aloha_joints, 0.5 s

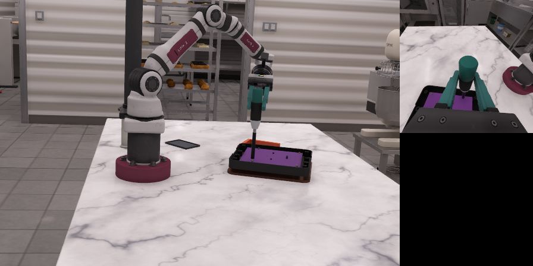R joints -29 42 84 -80 124 -79, 349 29 223, -24 -81 -53, -96 29 0, 34. Camera -8 -1574 498, 11 97 -22, 99 -10 5
[-0.503, 0.729, 1.474, -1.399, 2.169, -1.376, 0.43]

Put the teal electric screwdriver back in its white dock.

[-0.513, 0.611, 1.370, -1.403, 2.182, -1.376, 0.25]
